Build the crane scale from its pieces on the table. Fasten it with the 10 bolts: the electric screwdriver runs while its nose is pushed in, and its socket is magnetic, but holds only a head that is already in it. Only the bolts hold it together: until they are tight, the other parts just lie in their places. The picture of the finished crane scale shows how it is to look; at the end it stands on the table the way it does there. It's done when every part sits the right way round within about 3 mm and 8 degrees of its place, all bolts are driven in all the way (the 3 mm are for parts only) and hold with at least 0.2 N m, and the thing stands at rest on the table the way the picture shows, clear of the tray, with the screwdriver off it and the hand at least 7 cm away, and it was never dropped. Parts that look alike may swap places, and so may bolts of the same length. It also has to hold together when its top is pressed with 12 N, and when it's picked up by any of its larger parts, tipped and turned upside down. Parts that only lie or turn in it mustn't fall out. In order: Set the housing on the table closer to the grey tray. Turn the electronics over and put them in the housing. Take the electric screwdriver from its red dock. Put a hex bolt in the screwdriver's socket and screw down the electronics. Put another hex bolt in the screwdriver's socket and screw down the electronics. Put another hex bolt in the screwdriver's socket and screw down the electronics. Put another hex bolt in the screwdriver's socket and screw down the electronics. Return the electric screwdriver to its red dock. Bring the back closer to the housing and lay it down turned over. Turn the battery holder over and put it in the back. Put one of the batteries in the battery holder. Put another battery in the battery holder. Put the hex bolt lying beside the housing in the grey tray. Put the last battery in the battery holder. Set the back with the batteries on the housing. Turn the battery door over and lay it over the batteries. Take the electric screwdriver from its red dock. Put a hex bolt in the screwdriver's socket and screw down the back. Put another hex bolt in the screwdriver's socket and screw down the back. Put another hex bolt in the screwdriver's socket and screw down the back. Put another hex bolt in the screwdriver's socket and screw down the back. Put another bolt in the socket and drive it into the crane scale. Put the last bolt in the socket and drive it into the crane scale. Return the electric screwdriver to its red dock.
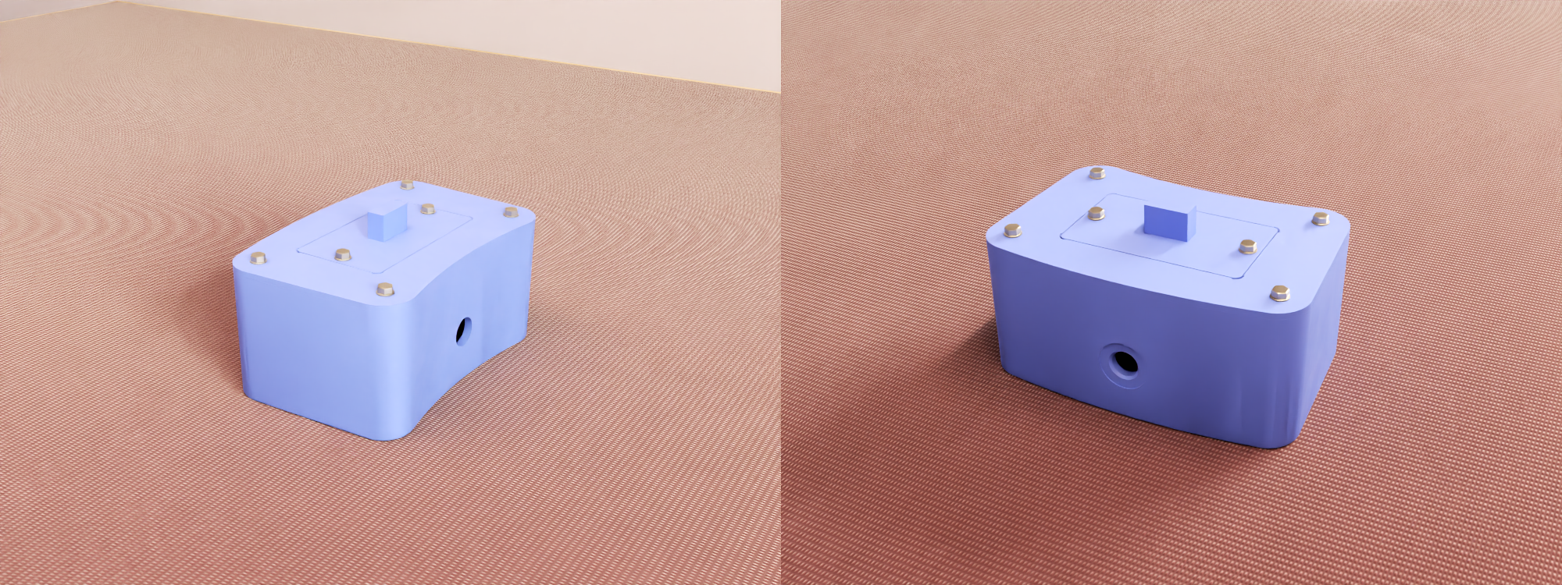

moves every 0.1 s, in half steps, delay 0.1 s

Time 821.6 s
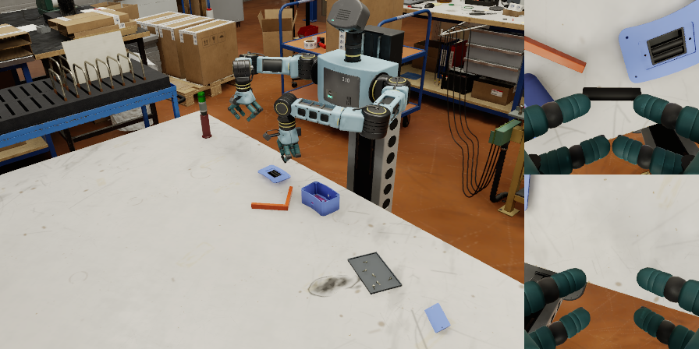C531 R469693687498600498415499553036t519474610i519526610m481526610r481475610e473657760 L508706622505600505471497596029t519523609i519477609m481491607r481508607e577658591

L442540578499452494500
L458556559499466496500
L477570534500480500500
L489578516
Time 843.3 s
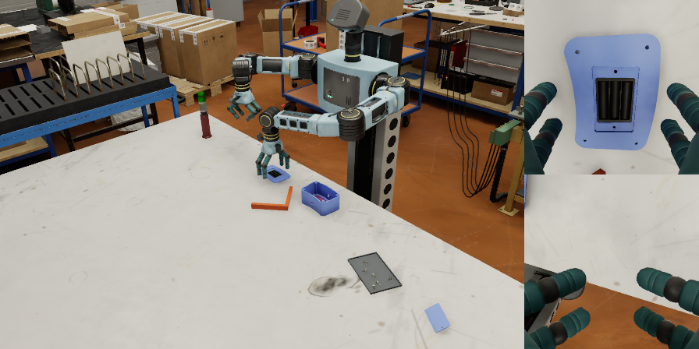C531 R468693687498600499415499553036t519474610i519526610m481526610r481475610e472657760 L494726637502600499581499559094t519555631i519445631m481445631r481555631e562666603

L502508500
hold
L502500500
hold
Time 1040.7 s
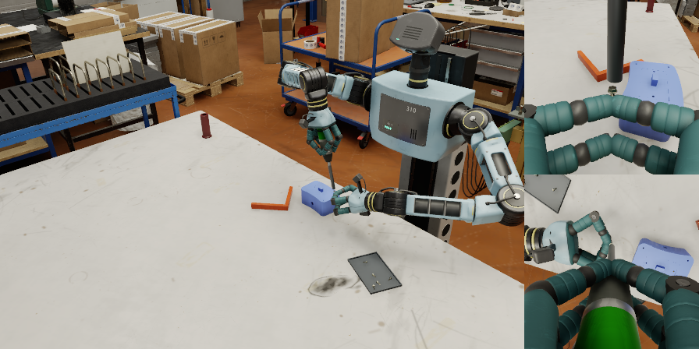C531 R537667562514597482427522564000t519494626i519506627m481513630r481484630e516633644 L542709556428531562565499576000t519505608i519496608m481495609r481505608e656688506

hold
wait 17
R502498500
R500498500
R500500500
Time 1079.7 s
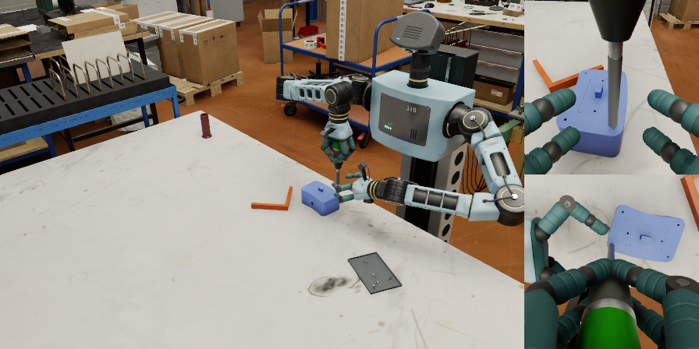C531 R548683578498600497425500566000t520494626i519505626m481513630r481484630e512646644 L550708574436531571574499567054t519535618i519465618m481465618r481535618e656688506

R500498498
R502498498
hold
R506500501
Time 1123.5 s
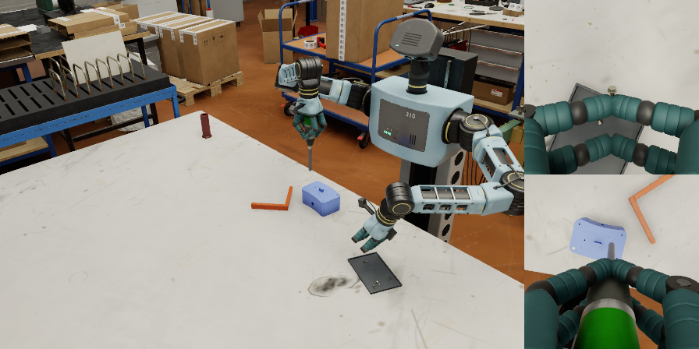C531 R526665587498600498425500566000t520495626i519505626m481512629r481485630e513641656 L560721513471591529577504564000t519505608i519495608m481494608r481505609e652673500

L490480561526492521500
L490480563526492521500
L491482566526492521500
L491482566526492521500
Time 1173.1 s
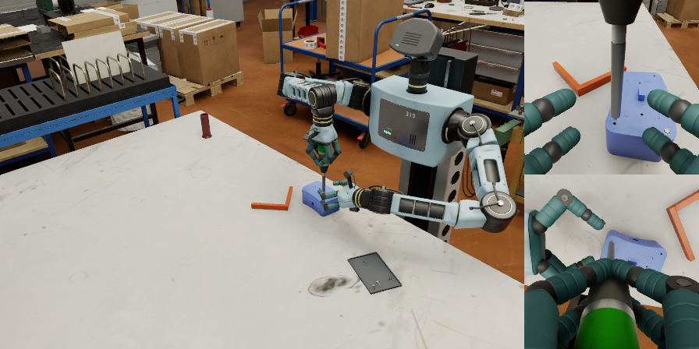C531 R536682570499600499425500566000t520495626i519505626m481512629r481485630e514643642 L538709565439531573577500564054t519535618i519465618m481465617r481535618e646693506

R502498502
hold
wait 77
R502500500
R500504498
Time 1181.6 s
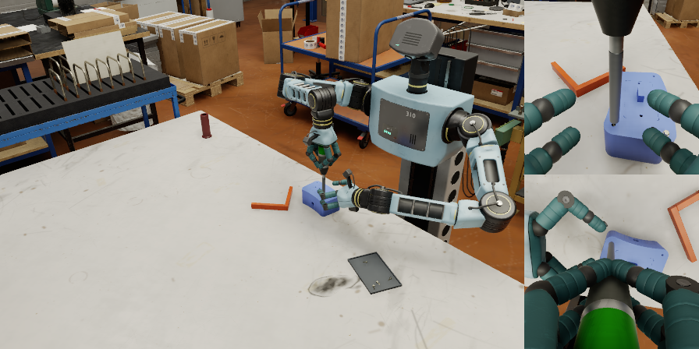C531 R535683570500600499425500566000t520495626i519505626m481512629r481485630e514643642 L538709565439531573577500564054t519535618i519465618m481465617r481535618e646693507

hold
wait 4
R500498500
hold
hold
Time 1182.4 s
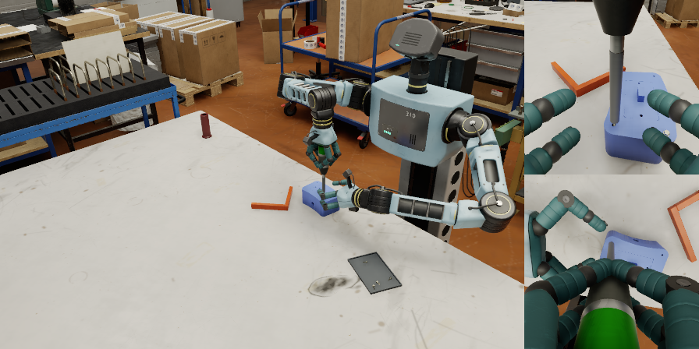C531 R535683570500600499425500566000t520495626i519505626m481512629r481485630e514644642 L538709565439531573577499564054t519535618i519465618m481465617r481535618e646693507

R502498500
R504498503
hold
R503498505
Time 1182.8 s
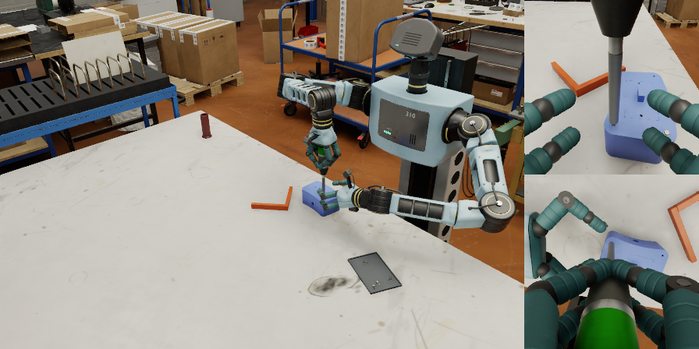C531 R535683570500600499425500566000t520495626i519505626m481512629r481485630e514644642 L538709565439531573577499564054t519535618i519465618m481465617r481535618e646693507

R501498504
R499500504
hold
R498500502
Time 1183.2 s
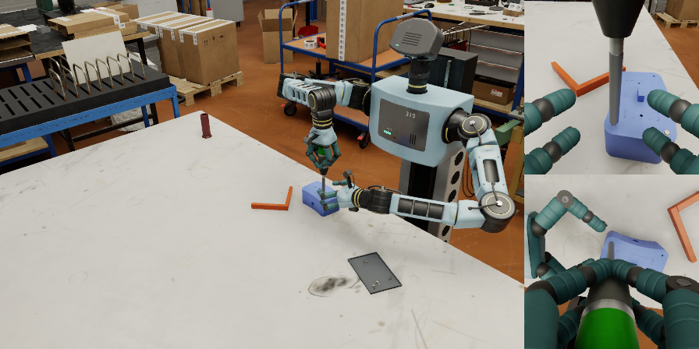C531 R535684570499600499425501566000t520495626i519505626m481512629r481485630e514644642 L538709565439531573577499564054t519535618i519465618m481465617r481535618e646693506

R500500500
R500500498
R502500498
R504500499
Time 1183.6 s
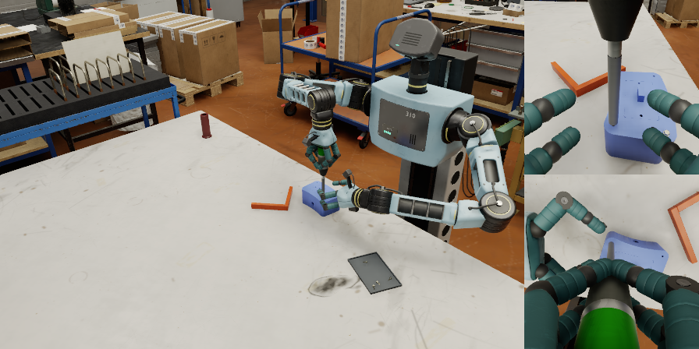C531 R535684570500600499425501566000t520495626i519505626m481512629r481485630e514644642 L538709565439531573577499564054t519535618i519465618m481465617r481535618e646693506

R506500501
R506498503
R505498505
R503498507
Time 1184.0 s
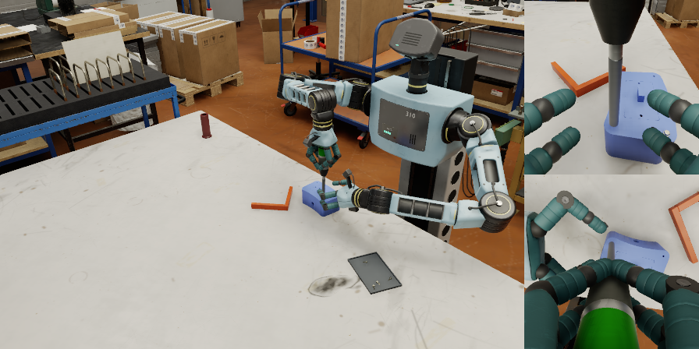C531 R535684570499600499425500566000t520495626i519505626m481512629r481485630e514644642 L538709565439531573577499564054t519535618i519465618m481465617r481535618e646693507

R499498506
R497500506
R496500501
R498498500
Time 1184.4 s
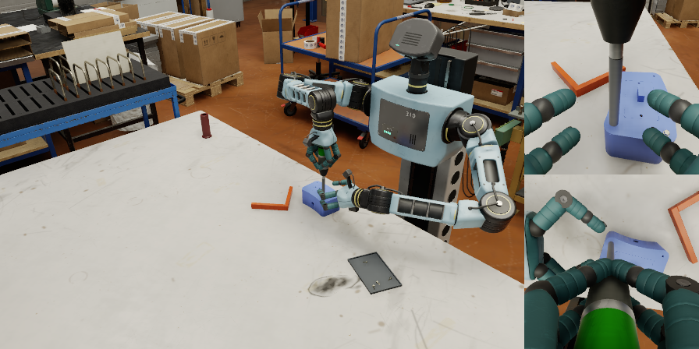C531 R535685570499600498425501566000t520495626i519505626m481512629r481485630e514644642 L538709565439531573577499564054t519535618i519465618m481465617r481535618e646693507

R498498498
R501498496
R505500497
R506498499
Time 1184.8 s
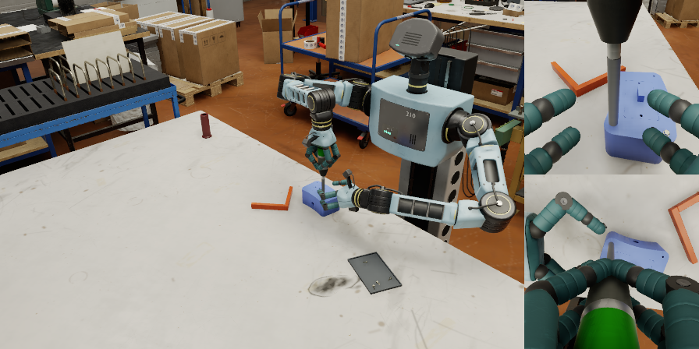C531 R535684570500600499425501566000t520495626i519505626m481512629r481485630e514644642 L538709565439531573577499564054t519535618i519465618m481465617r481535618e646693507

R504498503
R501498504
hold
hold
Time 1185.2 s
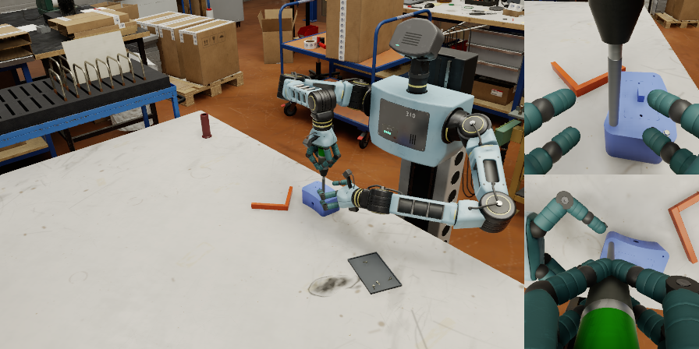C531 R535684570500600499425500566000t520495626i519505626m481512629r481485630e514644642 L538709565439531573577499564054t519535618i519465618m481465617r481535618e646693507

hold
hold
hold
Re491560482
hold
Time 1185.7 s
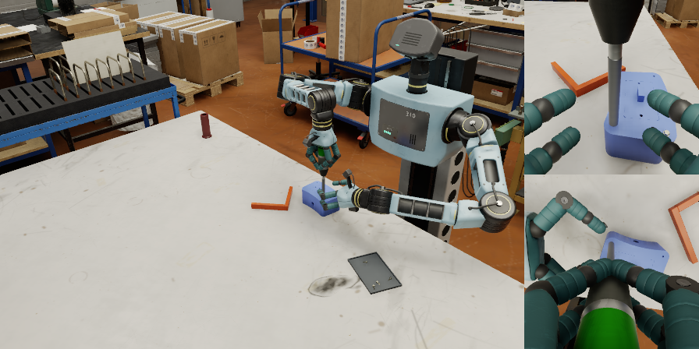C531 R535684570500600499425500566000t520495626i519505626m481512629r481485630e514644642 L538709565439531573577499564054t519535618i519465618m481465617r481535618e646693507

L510498492495500495500
L520496479488500489500
L536494462479500484500
L546492450472498476500
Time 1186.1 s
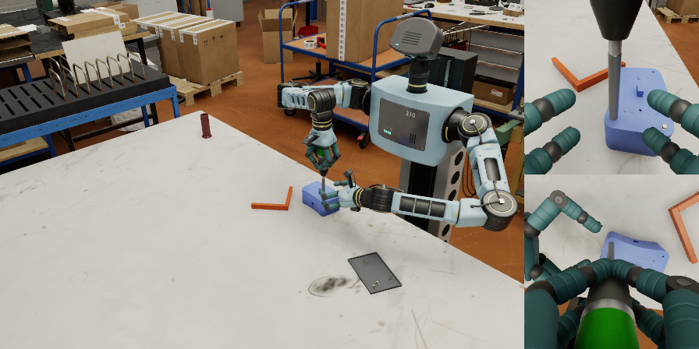C531 R535684570500600499425501566000t520495626i519505626m481512629r481485630e513651640 L539709563440536572577499564054t519535618i519465618m481465617r481535618e646692506

L551490447464490465500
L548490450458482455500
L543492455453474450500
L539494457451468448500
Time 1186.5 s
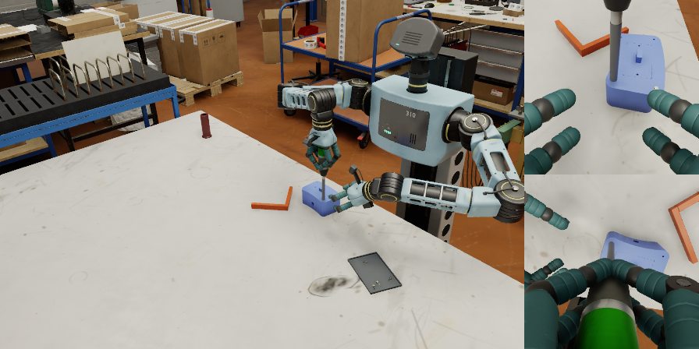C531 R535684570500600499425500566000t520495626i519505626m481512629r481485630e513652640 L547708555446559559573498569054t519535618i519465618m481465617r481535618e651681501

L535494458453468450500
L530496463458472455500
L521496474470480468500
hold
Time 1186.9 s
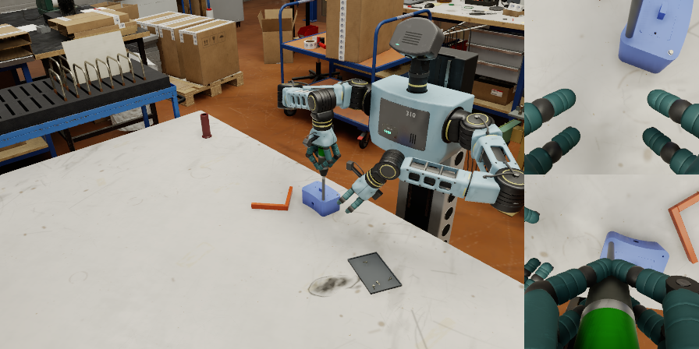C531 R535684570500600499425500566000t520495626i519505626m481512629r481485630e513652640 L553708548457584534560499580054t519535618i519465618m481465617r481535618e648671499

hold
L504498501496498497500
hold
hold
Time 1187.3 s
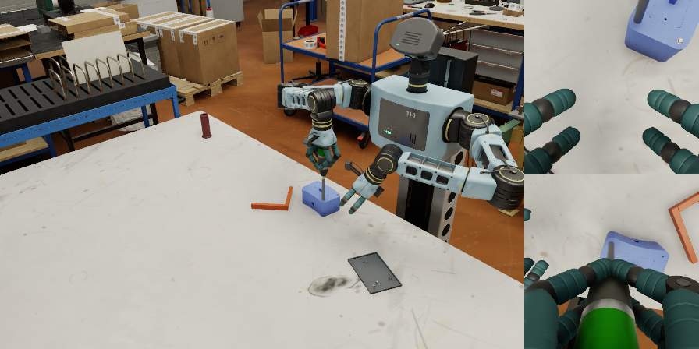C531 R535684570500600499425500566000t520495626i519505626m481512629r481485630e513652640 L554708546460587528557500582054t519535618i519465618m481465617r481535618e646668499

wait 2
R502502502
R502506502
R502512502
R502518502
R502520502 L500500500
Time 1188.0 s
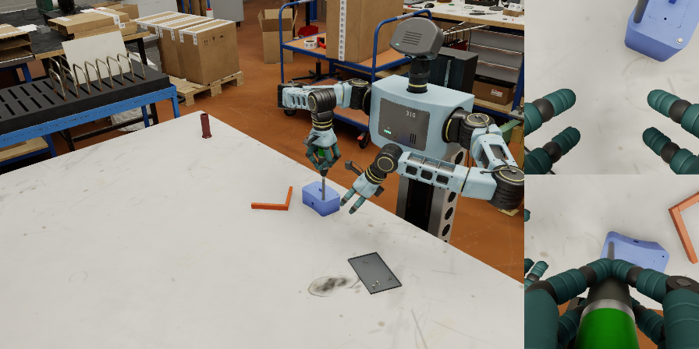C531 R535685570500600499425500566000t520495626i519505626m481512629r481485630e513652640 L554708547460588528557500582054t519535618i519465618m481465617r481535618e646668499

R502520502
R500520502
R500524500
hold
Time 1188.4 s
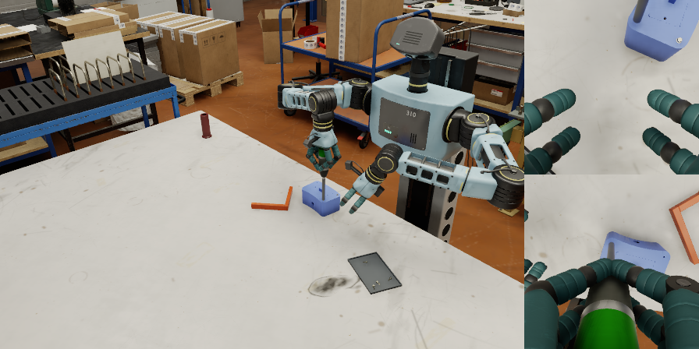C531 R536686570499600498425500566000t520495626i519505626m481511629r481485630e513652640 L554708547460588528557500582054t519535618i519465618m481465617r481535618e646668499

R500526500
hold
hold
R498526500502500498500
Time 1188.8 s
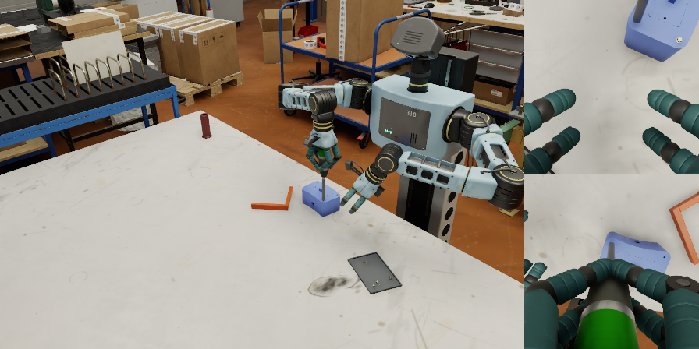C531 R536686570499600498425500566000t520495625i519505626m481511629r481485630e513652640 L554708547460588528557500582054t519535618i519465618m481465617r481535618e645668499

R497526495506500499500
R497526493509500498500
R498526489511500498500
R498526489513500498500
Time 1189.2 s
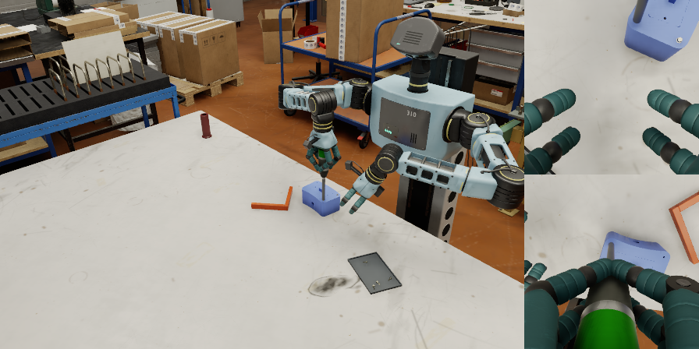C531 R535686570499600500425500566000t520495625i519505626m481511629r481485630e513652639 L554708547460588528557500582054t519535618i519465618m481465617r481535618e645668499

R498526491513500498500
R498526491513500496500
R498526491513500496500
R498526491513500496500
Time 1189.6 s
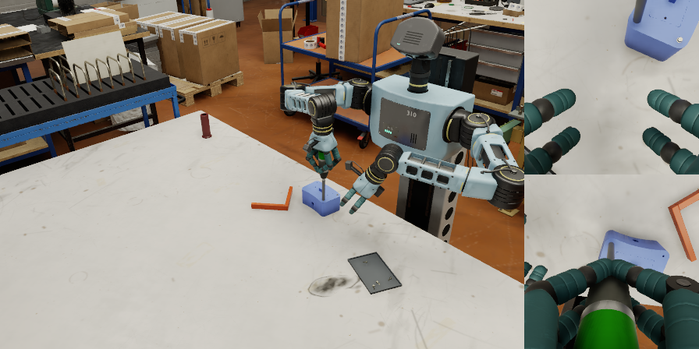C531 R535686568500600506425496566000t520495625i519505626m481511629r481485630e515652635 L554708546460588528557500582054t519535618i519465618m481465617r481535618e645668499

R497528493513500498500
R499526496511500498500
hold
R500526502
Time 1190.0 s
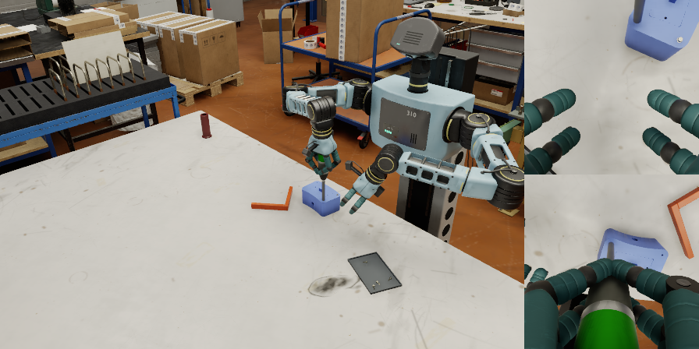C531 R535686566502599512425493566000t520495625i519505626m481511629r481485630e517651630 L554708546460588528557500582054t519535618i519465618m481465617r481535618e645668499

hold
hold
R499526504
hold
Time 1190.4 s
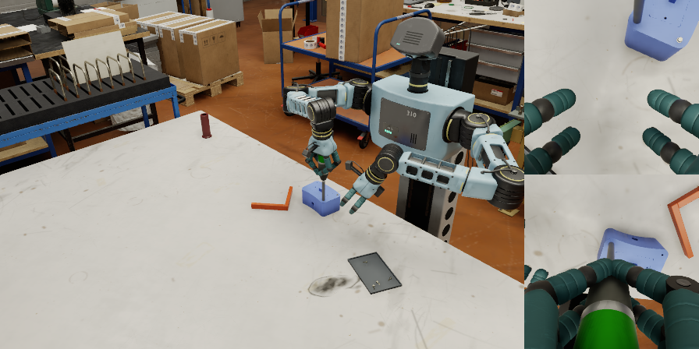C531 R535686565502599513425493566000t520495625i519505626m481511629r481485630e517651630 L554708546460588528557500582054t519535618i519465618m481465617r481535618e645668499

R499526506
hold
R499528506
hold
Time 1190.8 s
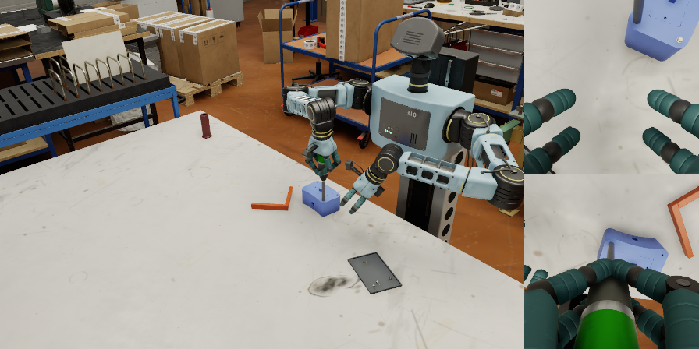C531 R535687565502599513425493566000t520495625i519505626m481511629r481485630e517651630 L554708546460588528557500582054t519535618i519465618m481465617r481535618e645668499

hold
R499526504
hold
hold
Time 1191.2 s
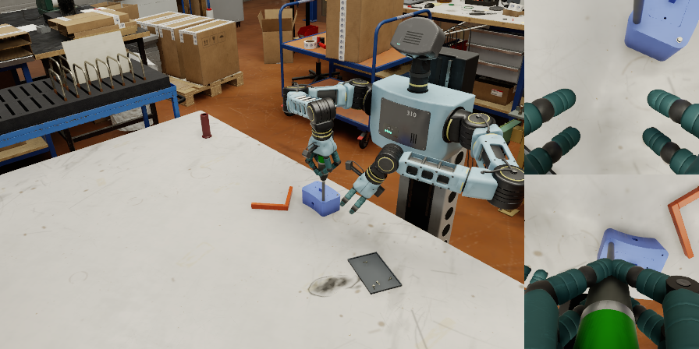C531 R535687565502599513425493566000t520495625i519505626m481511629r481485630e517651630 L554708546460588528557500582054t519535618i519465618m481465617r481535618e645668499

R499526506
hold
Rr500537475
hold
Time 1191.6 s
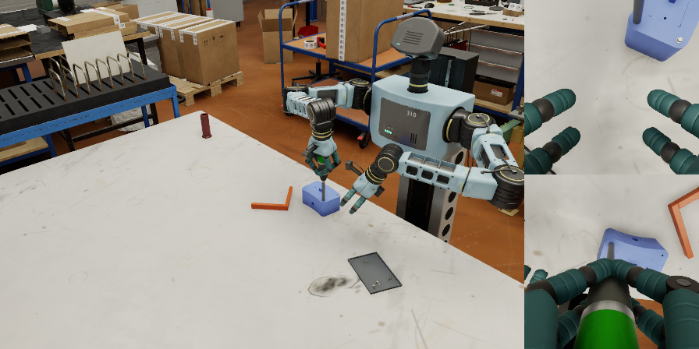C531 R535687565502599513425493565000t520495625i519505626m481511629r481485630e517651630 L554708546460588528557500582054t519535618i519465618m481465617r481535618e645668499

R499528504
hold
hold
hold
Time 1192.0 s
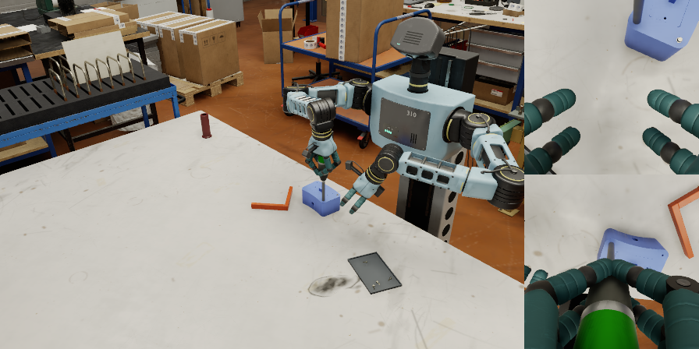C531 R535687565502599513425493566000t520495625i519505626m481511629r481485629e517651630 L554708546460588528557500582054t519535618i519465618m481465617r481535618e645668499

hold
Re496538497
hold
hold
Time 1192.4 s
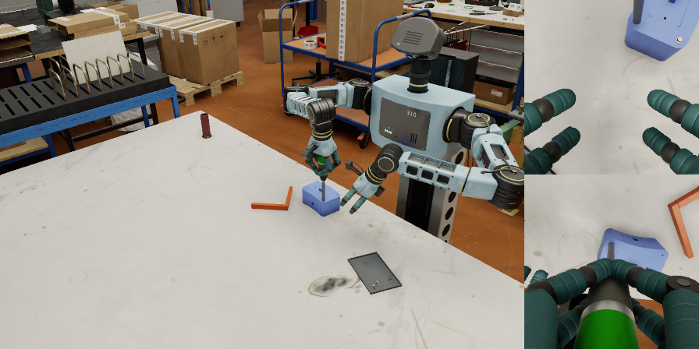C531 R535687565502599513425493565000t520495625i519505626m481511629r481485630e517652629 L554708546460588528557500582054t519535618i519465618m481465617r481535618e645668499

hold
hold
hold
L498500502
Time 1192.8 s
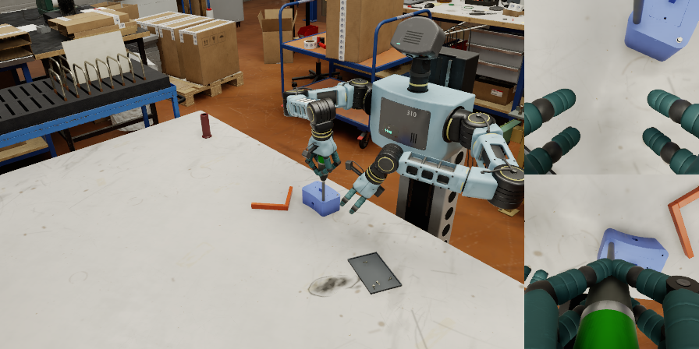C531 R535687565502599513425493566000t520495625i519505626m481511629r481485629e517654629 L554708546460588528557500582054t519535618i519465618m481465617r481535618e645668499

hold
hold
hold
hold
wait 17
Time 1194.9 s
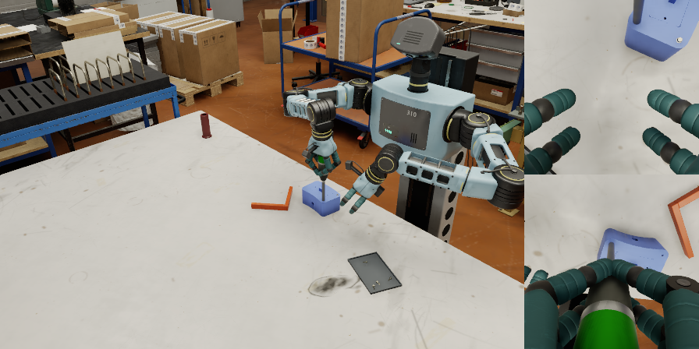C531 R535687565502599513425493566000t520495625i519505626m481511629r481485629e517655629 L554708546460588528557500582054t519535618i519465618m481465617r481535618e645668499

hold
hold
hold
hold
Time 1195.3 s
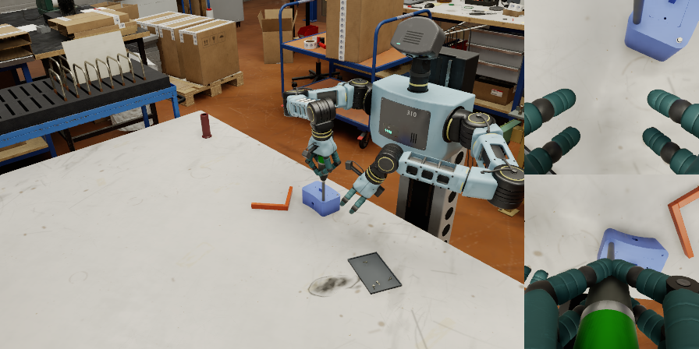C531 R535687565502599514425493566000t520495625i519505626m481511629r481485629e517655629 L554708546460588528557500582054t519535618i519465618m481465617r481535618e645668499

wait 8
R500520510498500500500 L496502497503490496500t500489491i500511491m500511491r500489491
R503508517489500502500e485492534 L496506489510472490500
R503498525483500503500e480480553 L496510479518448479500t500490493i500510493m500510493r500490493
R504492529477500504500e479470565 L496514469526422468500t500491498i500509497m500509497r500491497
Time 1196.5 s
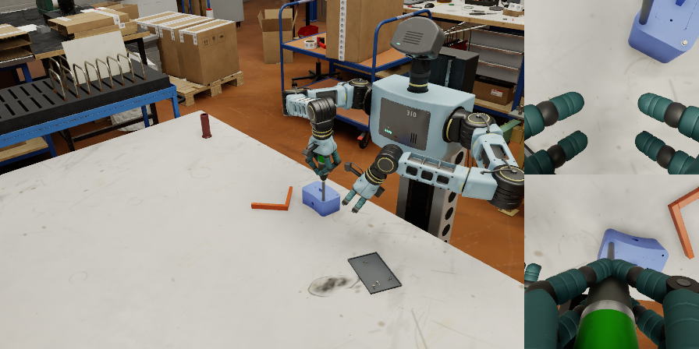C531 R535687566501599511425494566000t520495625i519505626m481511629r481485630e516654630 L554709545461588527550496587035t519525610i519474611m481474611r481526611e645668499

R505490527479500502500 L497516463532402461500t500488500i500511499m500511499r500490499
R504492521483500503500 L500518457534392460500t500489500i500513500m500512500r500487500
R501496516487500502500e491492535 L501518453536386460500t500499499i500503499m500503499r500497499e494494501
R499496518488500500500 L503520452534384462500t500497498i500506497m500506497r500493497
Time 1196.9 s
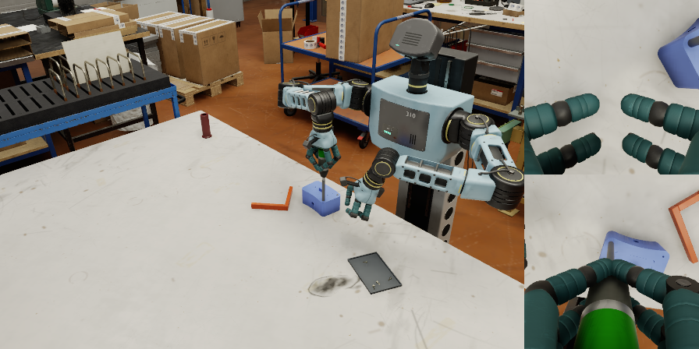C531 R535685570500600500425500566000t520495625i519505626m481511629r481485630e514651639 L553711539466591524497474596011t519513609i519485610m481485609r481515609e644669499

R495496527481500494500 L503520452532382463500t500494496i500509494m500509494r500491494
R490498541469500490500 L503520454530382463500t500492496i500511494m500510494r500489494
R486500552460500488500 L501520453527380465500i500507496m500507496r500493496
R485504558454500487500 L499520455525380466500t500497500i500504499m500504499r500496499
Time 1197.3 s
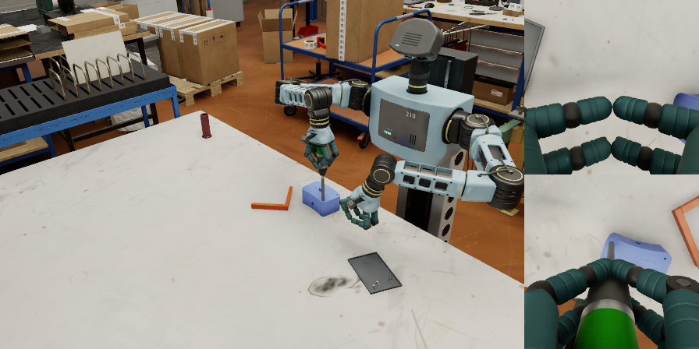C531 R534686574503599488425510565000t520495625i519505626m481511629r481485630e511651648 L553715530471594520435465567000t519508605i519494604m481493604r481506604e644668499

R485508558454500487500 L499520455523378468500t500503504i500495505m500496505r500505505
R487512555456500487500 L499522455520378469500
R489512547461500488500 L501522453520378471500r500504503e483496503
R491508537469500490500 L504520450517376473500
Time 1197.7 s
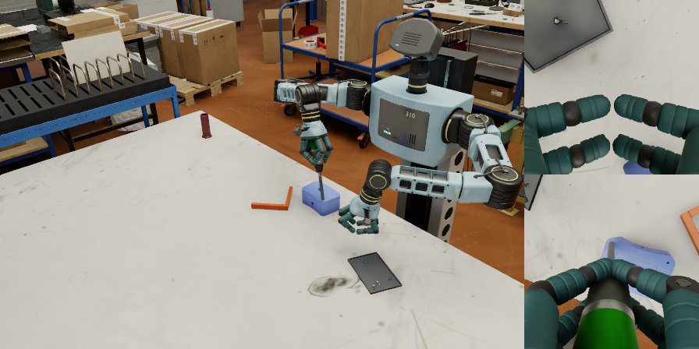C531 R532687582509593463427531560000t520495625i519505626m481511629r481485630e510658670 L553718523476596515403475506003t519510609i519491608m481491608r481510608e642668500

R492498529479500492500 L504520450515376476500
R493486523489500496500 L502520449512376478500
R493466517506500501500 L501522453510376480500
R492448509529500508500 L501524455510378482500
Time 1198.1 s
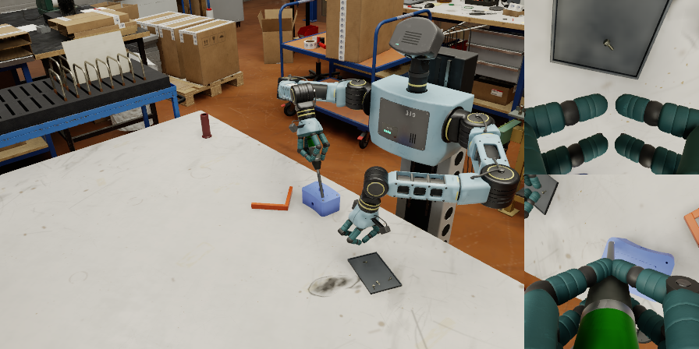C531 R531687586512587453428541556000t520495625i519505626m481511629r481485630e514661684 L553721515481598510415489448005t519510609i519489609m481490609r481510609e640668500

R489430502550500514500 L501528464507396483500
R492420498564500518500 L502532470504424489500
R493420497566500519500e495414367 L502538480503454493500
R494430497558500517500e509410390 L502540488e491510502
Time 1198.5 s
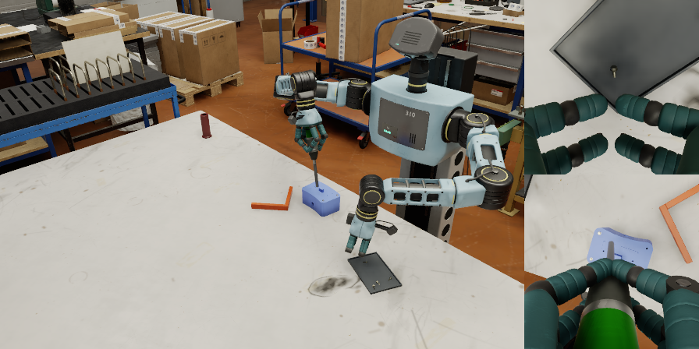C531 R528678588508596472426525563000t520495625i519505626m481511629r481485630e511655672 L553725509486599505459499409005t519510609i519489609m481490609r481511609e637669501

R496446497544500515500 L503534496
R498466500 L502520500
L502510502
hold
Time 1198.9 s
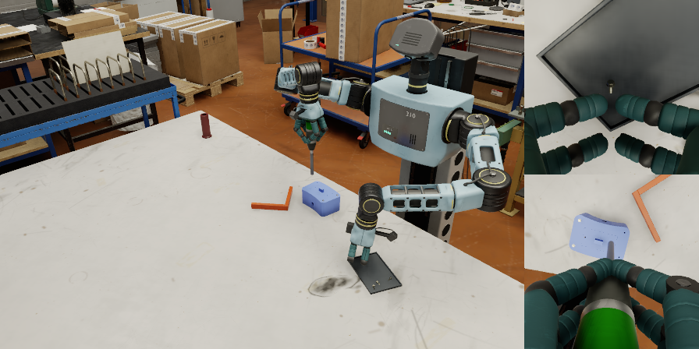C531 R527669587500600499425501566000t520495625i519505626m481511629r481485630e512643657 L554731507488599504468500405005t519510609i519489609m481490609r481511609e636670501

hold
hold
hold
R502498502
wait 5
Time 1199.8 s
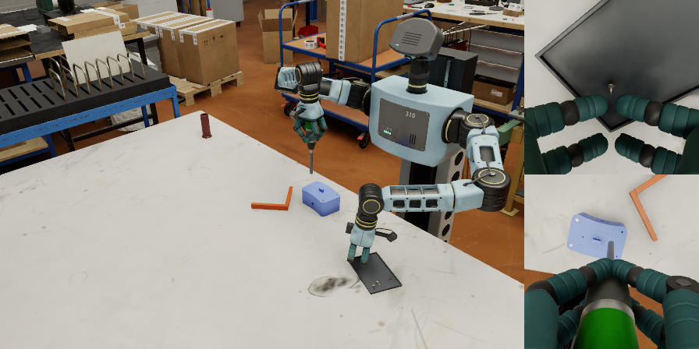C531 R527669588500600500425500566000t520495625i519505626m481511629r481485630e512643656 L553732507487599504468500405005t519510609i519489609m481490609r481511609e636671501

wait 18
L502500500
L504504501
L506508501
L506510501
L506512501
L504512501
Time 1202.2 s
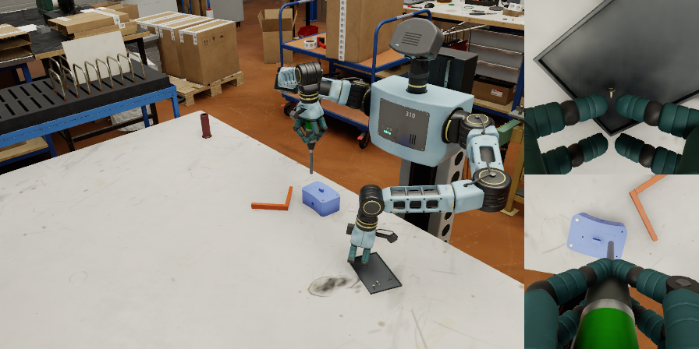C531 R527669588500600500425500566000t520495625i519505626m481511629r481485630e512643656 L554733507487599504468500405005t519510609i519489609m481490609r481511609e636671501

L502512500
L502512500
L502510502
L502506502498498500500
